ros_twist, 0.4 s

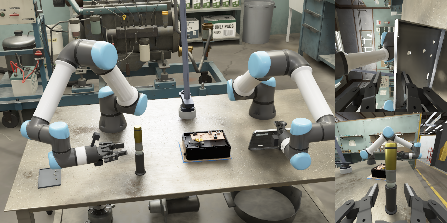R 548 -385 136, -17 99 -1, 99 17 0, 56. L 515 319 148, -100 3 -1, 1 0 -100, 44. Camera 2127 -376 1045, -90 11 -43, 14 99 -3

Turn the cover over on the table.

right_twist: {linear: {x: 0.000, y: 0.000, z: 0.000}, angular: {x: 0.00, y: 0.00, z: 0.00}}
right_gripper: {position: 0.056}
left_twist: {linear: {x: 0.068, y: -0.002, z: -0.042}, angular: {x: -0.03, y: -0.71, z: 0.00}}
left_gripper: {position: 0.044}
